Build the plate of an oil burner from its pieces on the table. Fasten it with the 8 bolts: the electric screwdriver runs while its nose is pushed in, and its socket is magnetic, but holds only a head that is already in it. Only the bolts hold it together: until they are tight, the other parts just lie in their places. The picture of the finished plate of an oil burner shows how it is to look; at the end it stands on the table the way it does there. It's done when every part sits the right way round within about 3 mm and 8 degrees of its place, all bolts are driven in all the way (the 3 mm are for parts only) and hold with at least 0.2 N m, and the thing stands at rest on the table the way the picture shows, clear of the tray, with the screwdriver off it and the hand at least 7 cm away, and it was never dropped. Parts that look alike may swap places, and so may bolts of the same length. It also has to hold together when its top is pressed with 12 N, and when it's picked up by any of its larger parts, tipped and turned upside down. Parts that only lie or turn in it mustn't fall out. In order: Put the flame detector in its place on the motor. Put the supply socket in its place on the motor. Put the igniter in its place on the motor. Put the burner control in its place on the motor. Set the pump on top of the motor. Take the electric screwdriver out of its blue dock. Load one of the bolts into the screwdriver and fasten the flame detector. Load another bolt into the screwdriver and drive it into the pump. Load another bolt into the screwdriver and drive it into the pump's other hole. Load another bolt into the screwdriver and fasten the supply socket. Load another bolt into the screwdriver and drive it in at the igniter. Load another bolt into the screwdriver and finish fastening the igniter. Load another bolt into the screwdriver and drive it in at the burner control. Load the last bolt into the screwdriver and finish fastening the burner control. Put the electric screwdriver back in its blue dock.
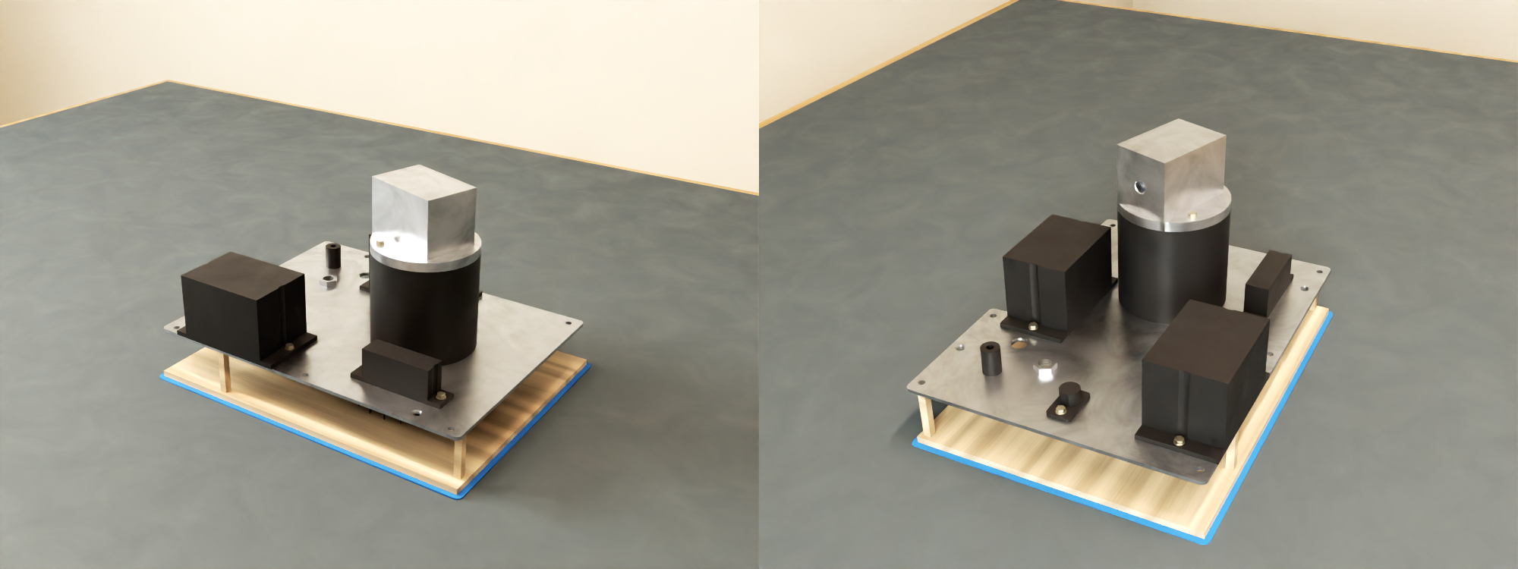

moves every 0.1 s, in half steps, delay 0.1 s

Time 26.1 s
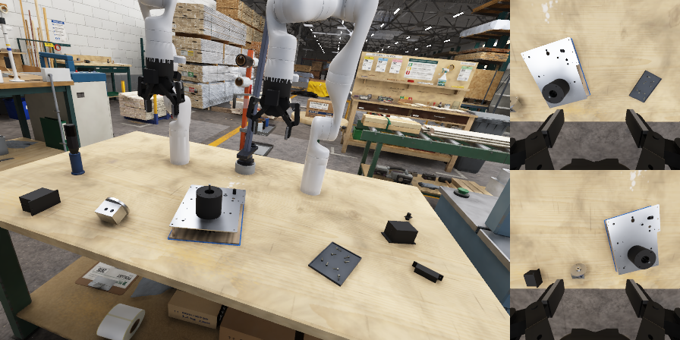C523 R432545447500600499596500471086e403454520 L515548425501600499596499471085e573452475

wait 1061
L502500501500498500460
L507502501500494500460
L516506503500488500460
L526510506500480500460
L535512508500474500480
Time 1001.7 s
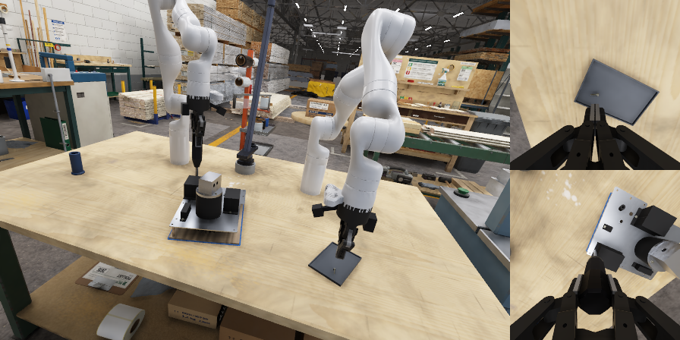C523 R456570462498600499539500408034e413454518 L565610379501600501527499596015e582474433

R499512502 L498500499500478500500
R499512502 L498500499500470500500
R497514503 L500500500500466500500
R499512502 L500500500500462500500
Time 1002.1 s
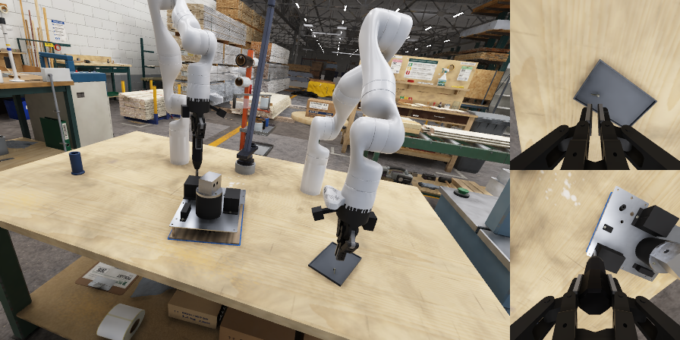C523 R456572462499600499539500408034e413454517 L565610378501600501507499600008e579474433

L500502500500462500500
R499510502 L500502500500462500500
L500500500500462500500
L498500499500462500500
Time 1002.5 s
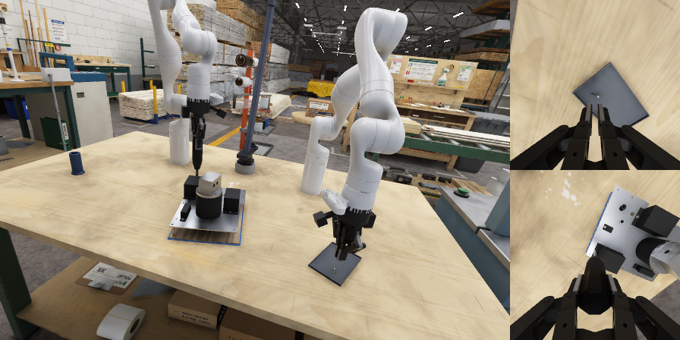C523 R456572462498600499539500408034e413454517 L565610378500600501478499597008e576473433

R497510503 L501500498500462500500
L498500499500462500500
L500500500500462500500e476500501
L497500500500464500500
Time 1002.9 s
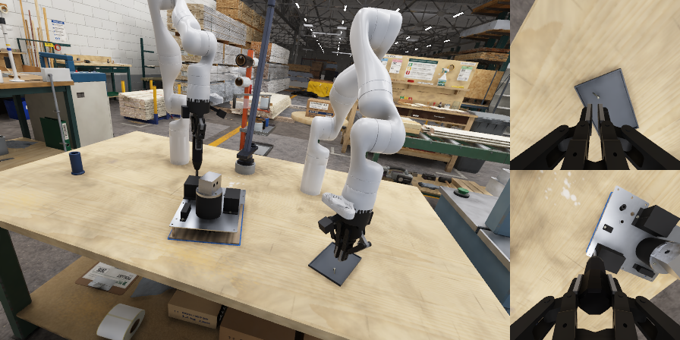C523 R456572462499600499539500408034e413454517 L565610378500600501450499587008e572473433

R497510500 L500502500500462500500
L500502500500462500500
L500502500500462500500
R497510503 L500500500498462499500
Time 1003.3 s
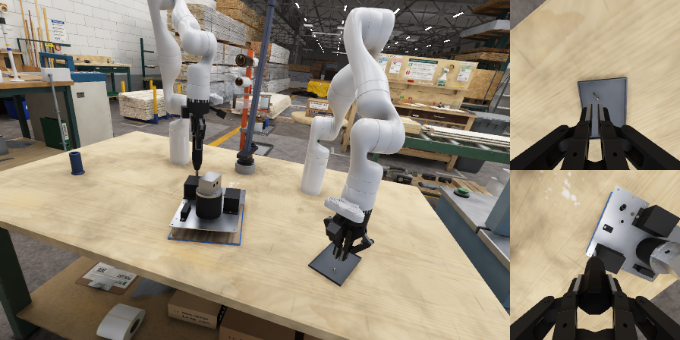C523 R456572462499600500539500408034e413454516 L566610378499600501428499569008e568473433

L501500498500462497500
L498498499500464500500
R499510502 L498500499500462500500
L500502500500462500500
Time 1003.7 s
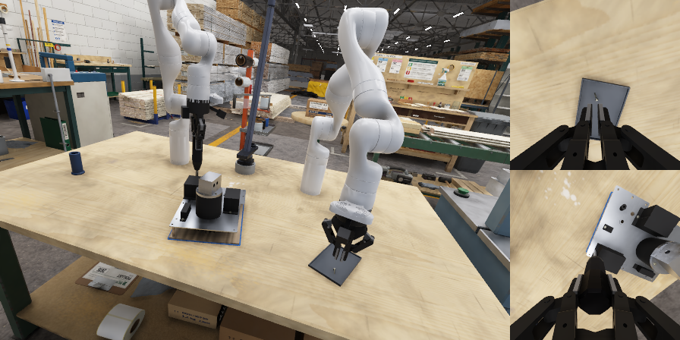C523 R456573462499600499539500408034e413454516 L566610377500600501411499545008e564474433

L498502499500462500500
R497510503 L503500500500462500500
L497500500500464500500
L500500500500462500500
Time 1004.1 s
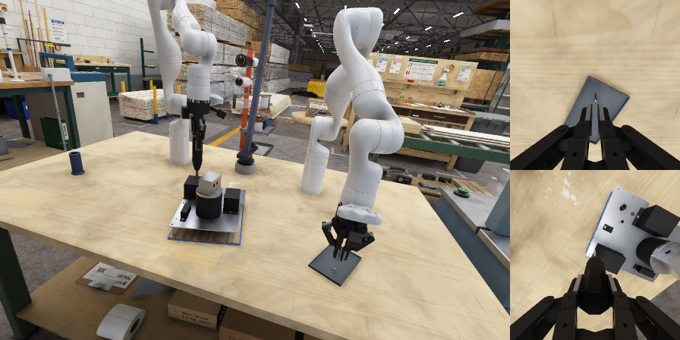C523 R456573462499600499539500408034e413454516 L566610377499600501402499518008e561474433

L500500500500462500500
R497510503 L500500500500462500500
L500502500501462498500
L500502500501462498500
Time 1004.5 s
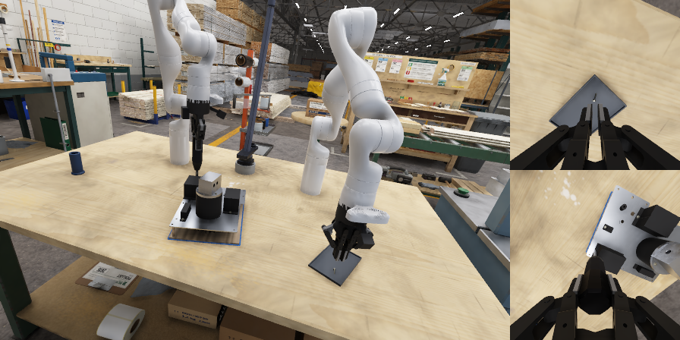C523 R456573462499600499539500408034e413454516 L566610378499600501401499489008e558475433

L498500499500464500500
R499510502 L500500500500462500500
L499500502500462500500
L500502500500462500500
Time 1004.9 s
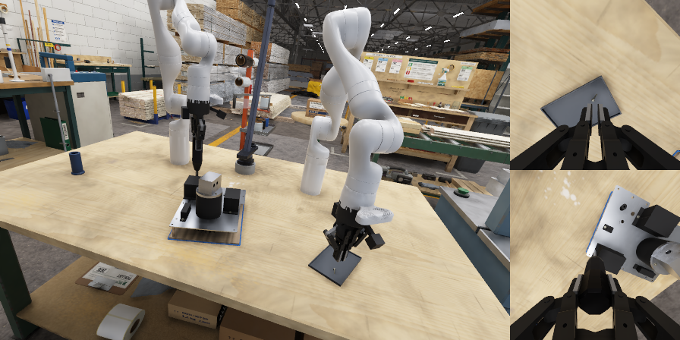C523 R456573462498600499539500408034e413454516 L566610378499600500408499461008e554475433

R497510503 L501500498500462500500
L498500499500462500500
L500500497498462499500
R497510503 L498502499500464500500
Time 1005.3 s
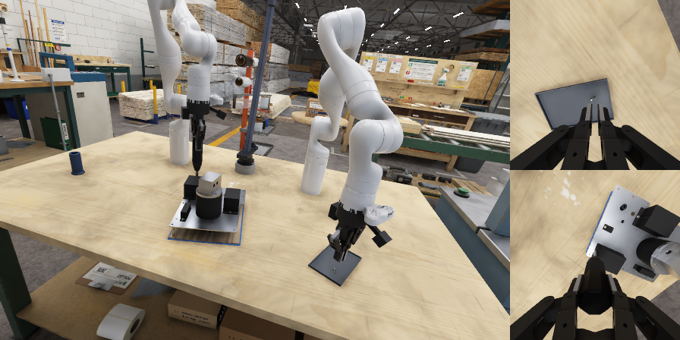C523 R456573462499600499539500408034e413454516 L566611377499600500423499436008e551476433

L500502500500464500500
L501500498500462500500
L500502500501462498500
L498500499501462498500
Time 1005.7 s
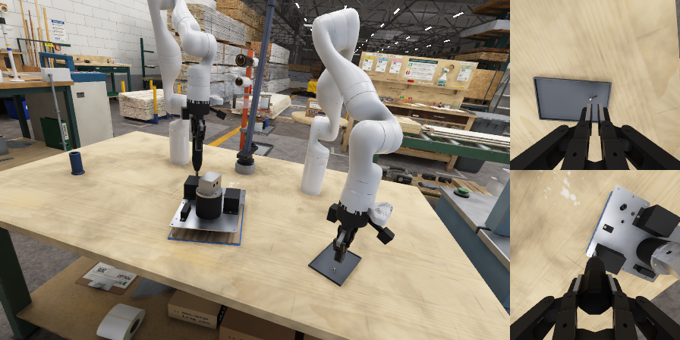C523 R456573462499600499539500408034e413454516 L566611378499600499444499417008e548478433

L500500500500462500500
L500500500500462500500
L500502500500462500500
R497508503 L498502499500462500500
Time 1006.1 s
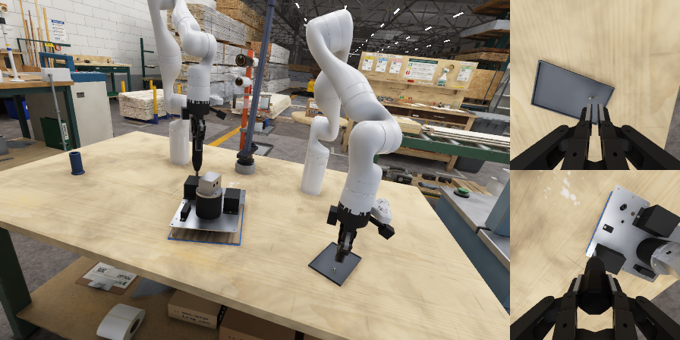C523 R456573462499600499539500408034e413454516 L566611378499600499471499404008e544479433

R499504502 L500500500500462500500
R499498502 L500500500500462500500e477510500
R499498502 L500500500500462500500
R499500502 L500502500500464500500
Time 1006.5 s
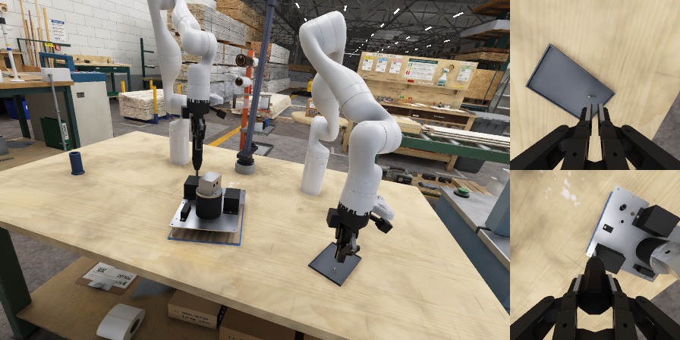C523 R456572462499600499539500408034e413454517 L566611378499600499500499400008e540481433

R499500502 L501500498500464500500
L498500499500462500500
L498500499500462500500
L500502500501462498500
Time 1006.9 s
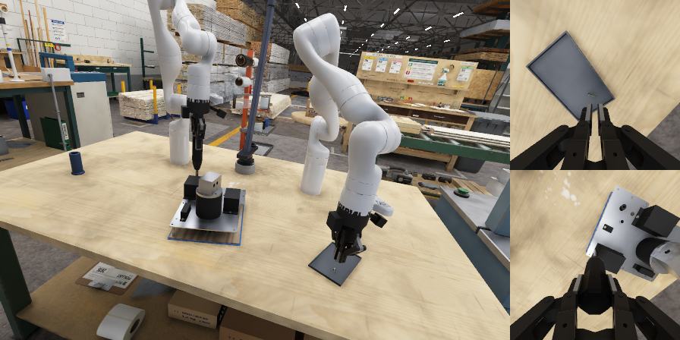C523 R456572462499600499539500408034e413454517 L566611378500600499528499404008e537483433

L500502500501462498500
L497500500500462500500
L501500498500462500500
L499502502500462500500
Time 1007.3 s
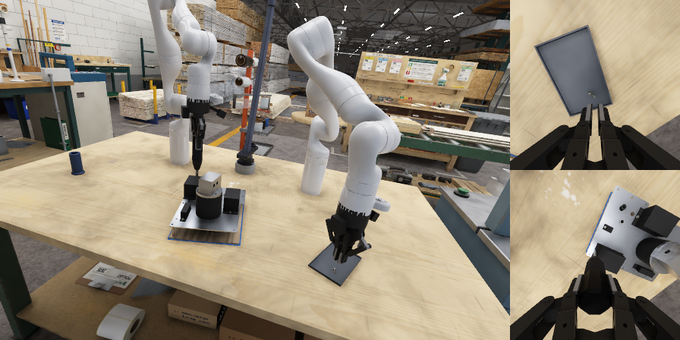C523 R456572462499600499539500408034e413454517 L566611378500600499554499416008e533485433

L500500500500462500500
L500500500500462500500
L500502497500462500500
L498502499500464500500
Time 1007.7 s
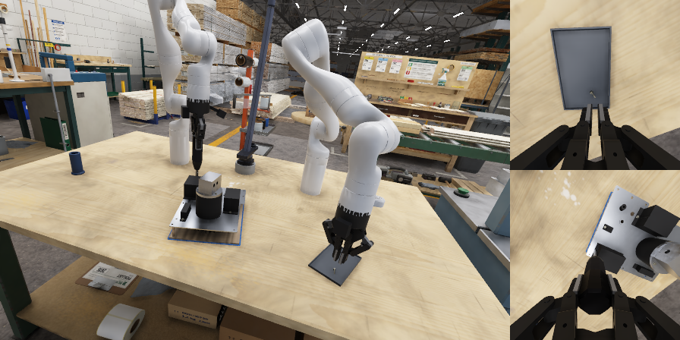C523 R456572462499600499539500408034e413454517 L565611378501600499576499435008e530487432

L500502500500464500500
L500502500500462500500
L502504501500464500500
L500508500500470500500
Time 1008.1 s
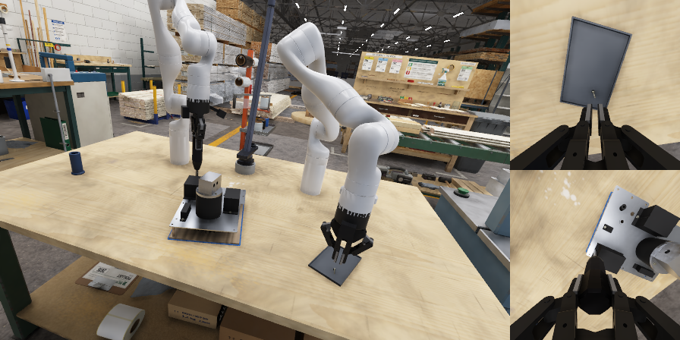C523 R456572462499600499539500408034e413454517 L565612378501600499591499459008e527490432

L500514500500476500500
L500518500500484500500
L500518500
L500516500500498500500
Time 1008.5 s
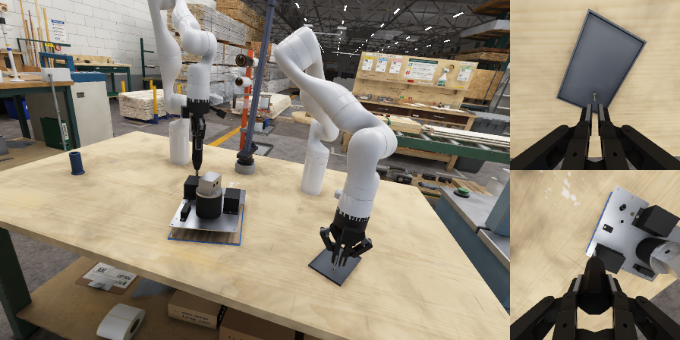C523 R456572462499600499539500408034e413454517 L565615378501600499596499471008e526492430

L500510500
hold
hold
hold
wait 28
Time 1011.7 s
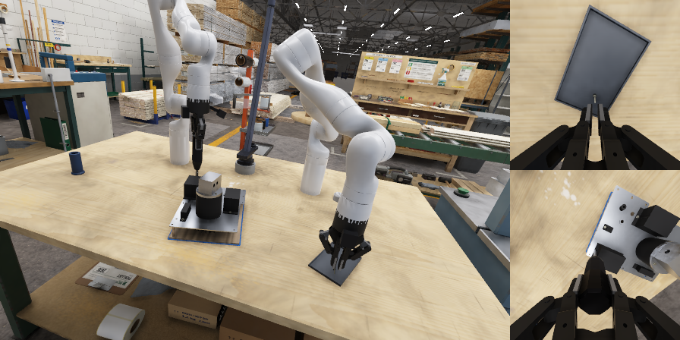C523 R456572462499600499539500408034e413454517 L565616378501600499596499471008e526493430

hold
hold
hold
hold
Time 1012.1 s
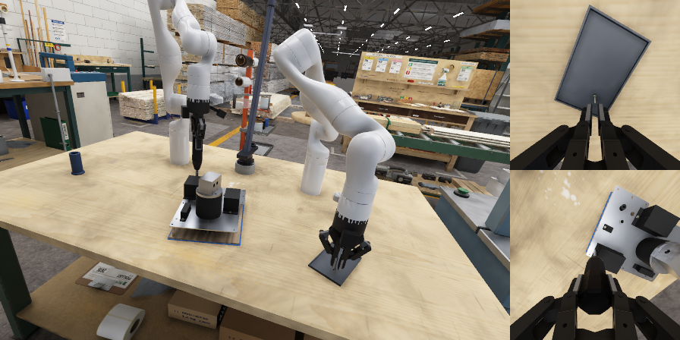C523 R456572462499600499539500408034e413454517 L565616378501600499596499471008e526493430

hold
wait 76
R500492500 L500502500
R500480500 L500504500500498500500
R499454504 L500510500500494500500
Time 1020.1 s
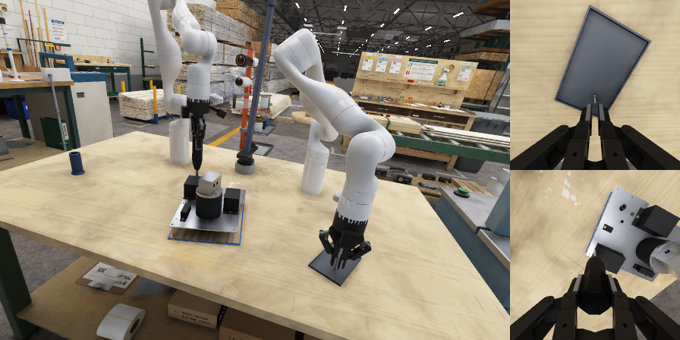C523 R456572462499600499539500408034e413454518 L565617378501600499596499471008e526493430

R502430507 L500514500500492500500
R502420510498500499500 L500518500500494500500
R503422513498500496500 L503518500500496500500
R507434508498500493500 L502516501
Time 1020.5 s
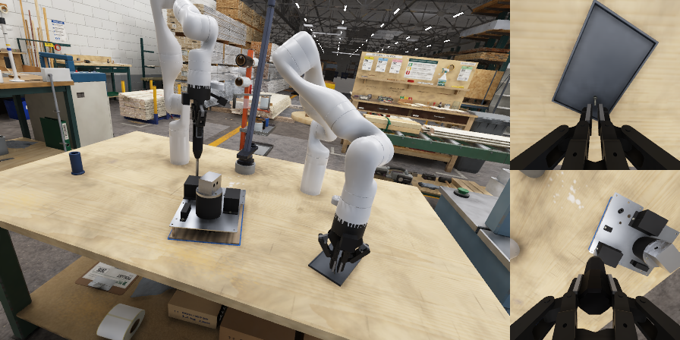C523 R456558465499600499539500408034e413451528 L565620378501600499597498476008e525496428

R511450499498500490500 L500512500
R522472479497500487500 L498510499
R540486457495500483500 L500508500
R555504442495500481500
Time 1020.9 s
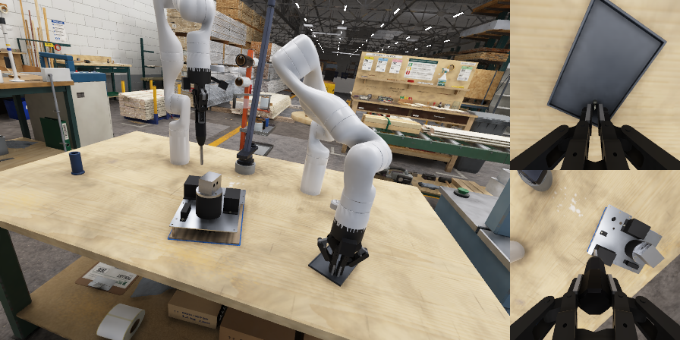C523 R460549462507600497539494408034e412451529 L565622378501600499597499476008e525497427

R564512431492500478500 L500504500500500500495
R568518426492500478500
R569520424492500478500
R572522424493500477500 L500504500500500500493
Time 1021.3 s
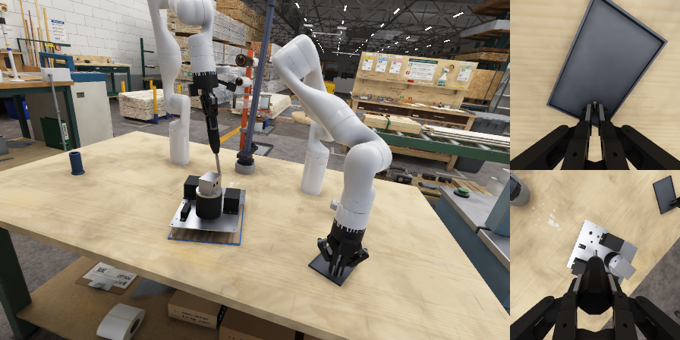C523 R474552447522597493537485408034e411455514 L565622377501600499597499476001e525497427

R570524423492500478500 L502498501
R570524423492500478500 Le497506497
R570522426492500478500 L500504500
R569522427492500478500
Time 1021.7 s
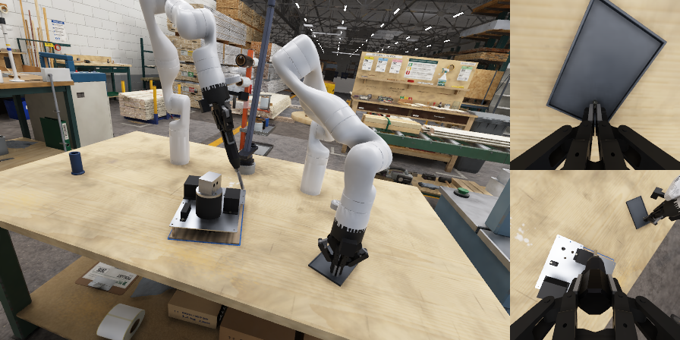C523 R489558431537592488534475409034e411463498 L565622378501600499597499476002e525497427

R568522429494500479500
R560524435494500482500
R554522443494500485500
R548524459494500488500
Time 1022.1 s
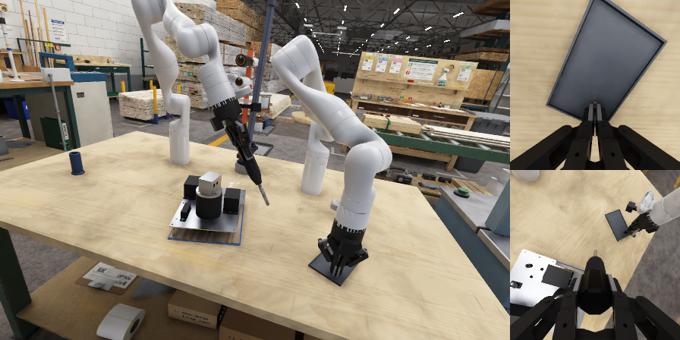C523 R502564417549586485531467411034e413472484 L565622378501600499597499476002e525497427

R538524472496500492500
R525522485
R513516493
R507506495
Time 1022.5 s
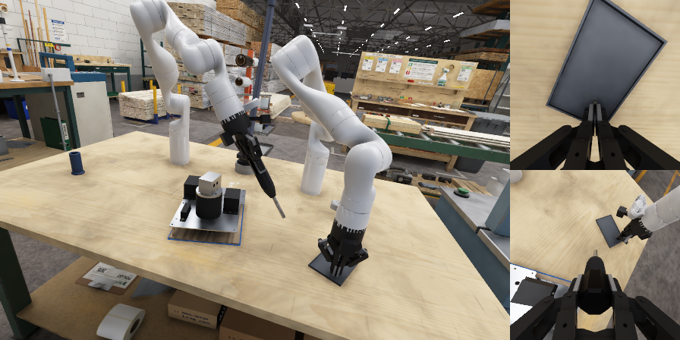C523 R510569411552584484529465411034e416476478 L565622378501600499597499476002e525497427

R503502500
R502498501500500497500
hold
hold
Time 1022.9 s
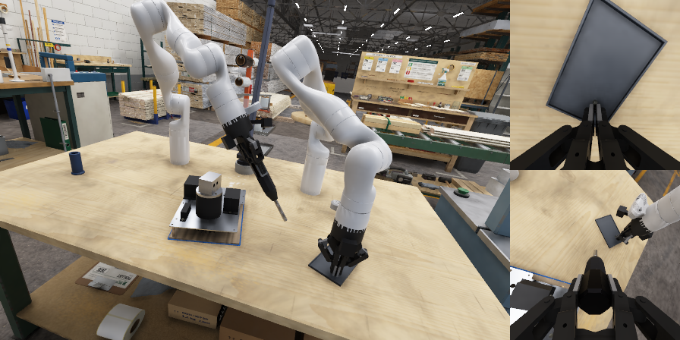C523 R510570411553583484529464411034e415477478 L565622378501600499597499476002e525497427

hold
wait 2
R500496500498500499500
hold
hold
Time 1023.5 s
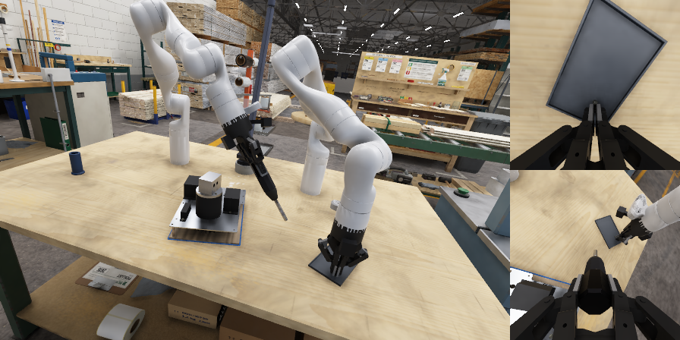C523 R510570411553583483529464411034e415476478 L565622378501600499597499476002e525497427

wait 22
L500500500
L499488502
L497476500502504501500
L497472500500516503500
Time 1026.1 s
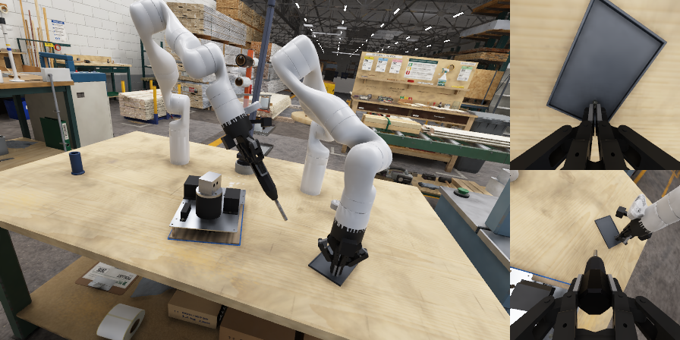C523 R510570411553583483529464411034e415476478 L565621378501600499597499476002e525495428

L497478503502526504500
L495484506501532506500
L492490507499536507500
L494496508502538507500
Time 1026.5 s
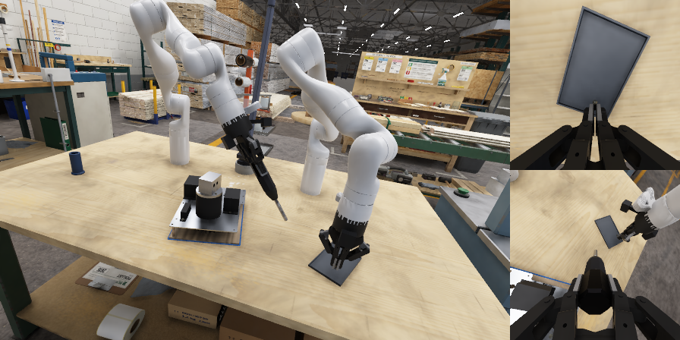C523 R510570411553583483529464411034e415476478 L564616379498600500590502457002e530491430

L494498508502538507500
L495498506499536507500
L494500508498536509500
L495498506498538509500e521488499
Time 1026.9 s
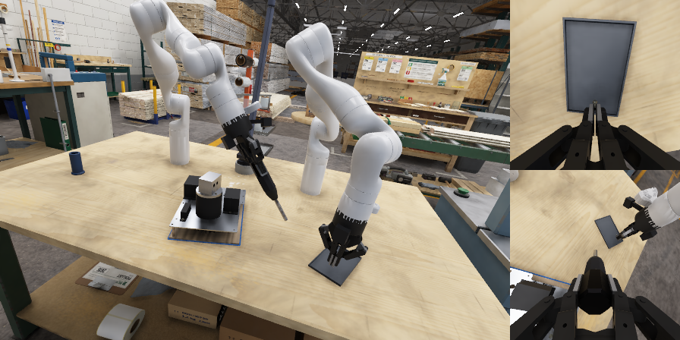C523 R510570411553583483529464411034e415476478 L563616380492600502574507433002e536487429

L494498508498538506500
L494498508498536506500
L494498508497536507500
L494498508497538510500
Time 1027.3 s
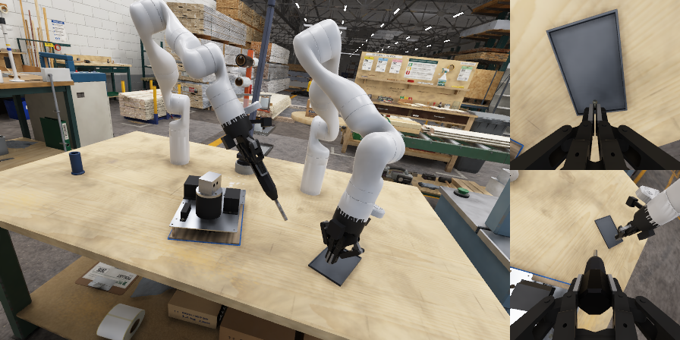C523 R510570411553583483529464411034e415476478 L562616382488599503552509415002e540485429

L495498506497538507500
L495500506497536507500
L492500507495536509500
L495498506495536509500
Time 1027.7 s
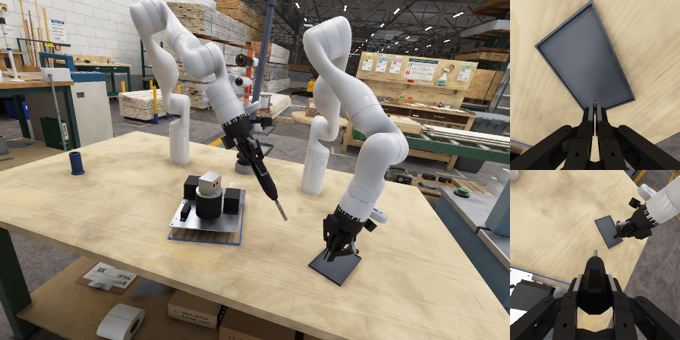C523 R510570411553583483529464411034e415476478 L561616383483598504525509404002e546483428

L492498507495538509500
L494498508494538508500
L494500508494536508500
L495498506492536509500
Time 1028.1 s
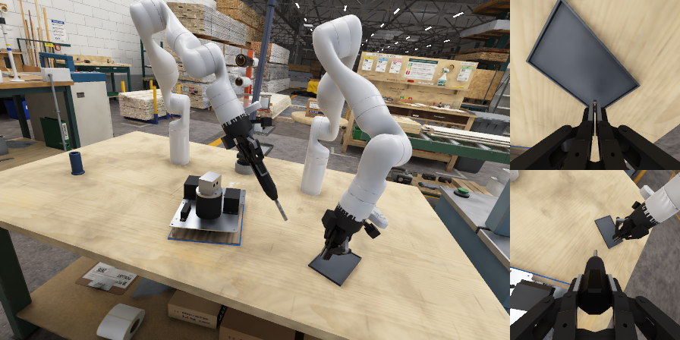C523 R510570411553583483529464411034e415476478 L559616385478597506496505400002e551481428

L494498508494536511500
L494498508492536509500
L494500508492536509500
L494498508492536509500
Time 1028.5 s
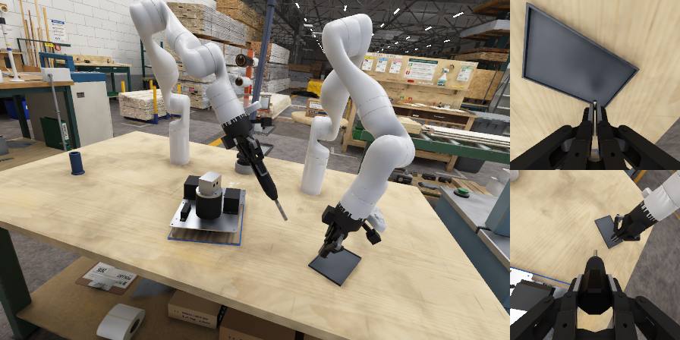C523 R510570411553583483529464411034e415476478 L558615386473596507469499405002e557480428

L495498506491536511500
L493498505490536510500
L495500506490534510500
L494498508490534510500
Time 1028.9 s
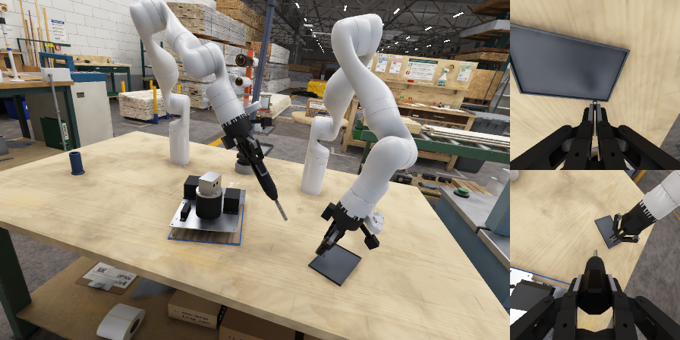C523 R510570411553583483529464411034e415476478 L556615387469595509444489418002e563479428

L494498508490534510500
L494498508490536510500
L495500509491536511500
L495498506488534511500e521502496
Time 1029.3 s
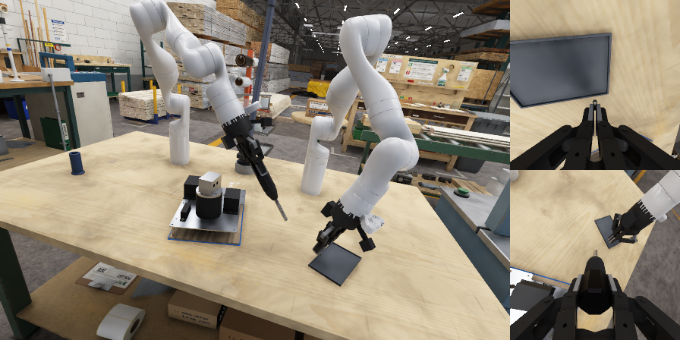C523 R510570411553583483529464411034e415476478 L555615389465593511426479437002e568478427

L493498505488534511500
L492498507488534511500
L495500506487534513500
L494500508486534511500
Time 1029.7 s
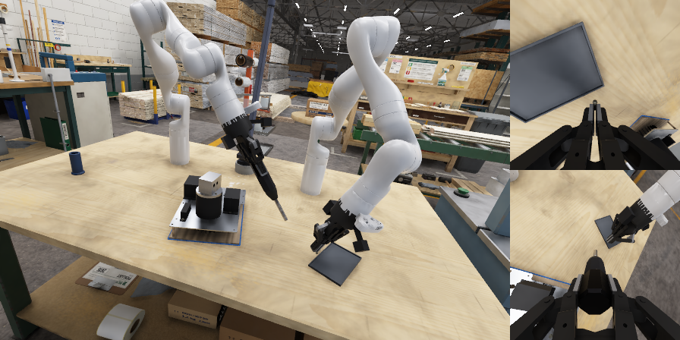C523 R510570411553583483529464411034e415476478 L554615390460591512414468460002e573479427

L495498509486534511500
L494498508486534511500
L495498506486532511500
L494500508486532511500
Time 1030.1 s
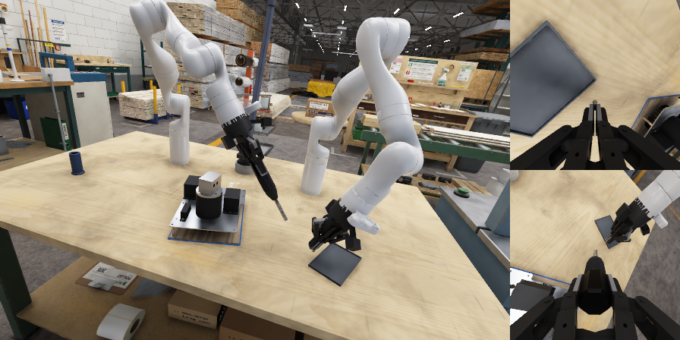C523 R510570411553583483529464411034e415476478 L552614391456589513411457488002e579479427

L494498508486534511500
L494498508486534511500
L495498506486532511500
L495500506484532513500
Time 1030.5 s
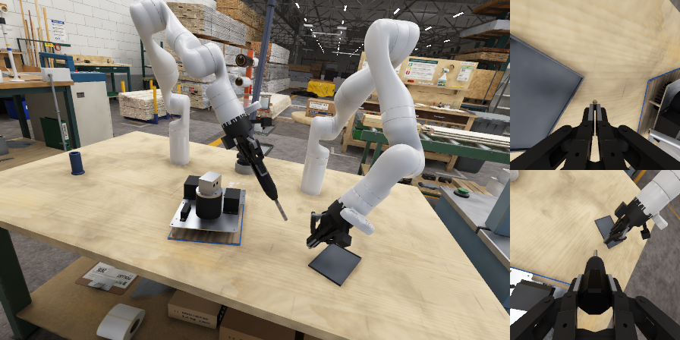C523 R510570411553583483529464411034e415476478 L551614393452586515415450515002e585479427

L495500506483532512500
L494498508483532512500
L494498508483532512500
L494498508483530515500
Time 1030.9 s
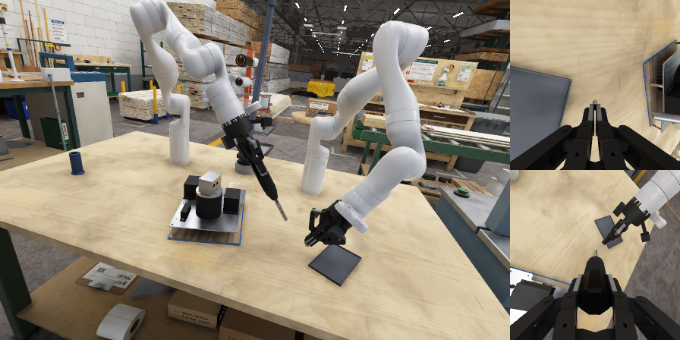C523 R510570411553583483529464411034e415476478 L549614394449584517426447542002e591481427

L494498508483530515500
L495498506482532513500
L494500508480532512500
L493500505482530513500
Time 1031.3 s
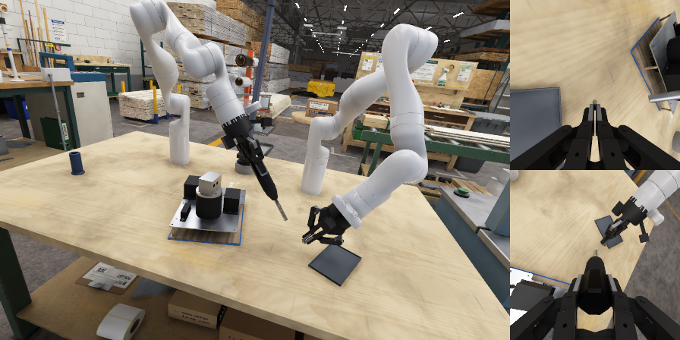C523 R510570411553583483529464411034e415476478 L548613396444581518445448565002e597482427

L494498508482530513500
L495498506480530512500
L494498508480528512500
L494498508482528513500
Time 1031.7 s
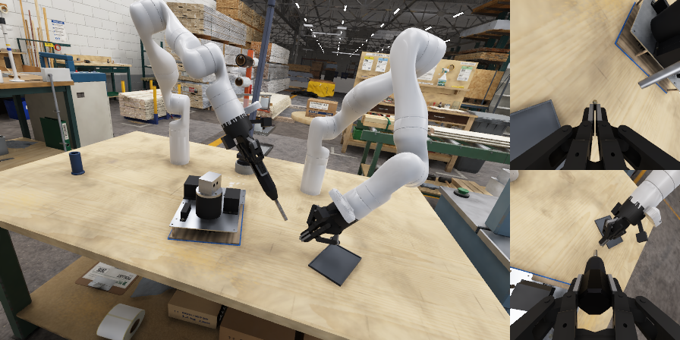C523 R510570411553583483529464411034e415476478 L546613397441579519466455583002e604484427

L495498506480530515500
L495500506479530514500
L494500508479528514500e523512500
L491498508479528514500
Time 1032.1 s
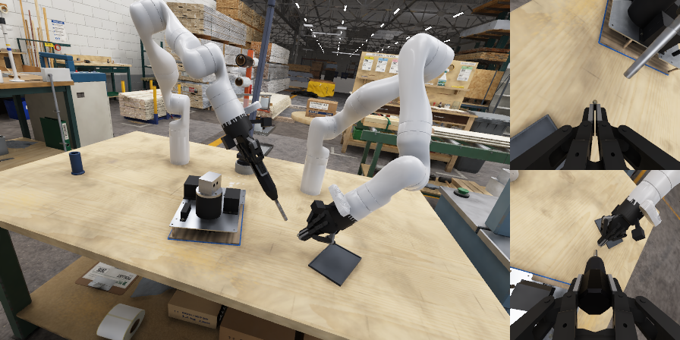C523 R510570411553583483529464411034e415476478 L545613399438576521490467594002e610487426

L495496506479528514500
L494498508479528514500
L494498508477526515500
L491494508479524514500
